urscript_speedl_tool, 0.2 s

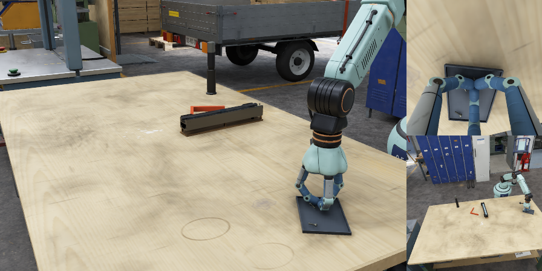R 258 487 870, -1 100 0, 87 0 -50, 1, tips 0 -8 132, 8 4 132, -8 4 132. Base. Camera 489, 0 34 94, 100 1 0

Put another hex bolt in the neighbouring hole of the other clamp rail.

speedl(in_tool([0.000, 0.000, -0.010, 0.00, 0.00, 0.00]), a=5)
rq_move(255)
set_thumb([0.000, 0.000, 0.000])
set_index([0.000, 0.000, 0.000])
set_middle([-0.004, -0.005, -0.004])
set_base([0.000, 0.000, 0.00])
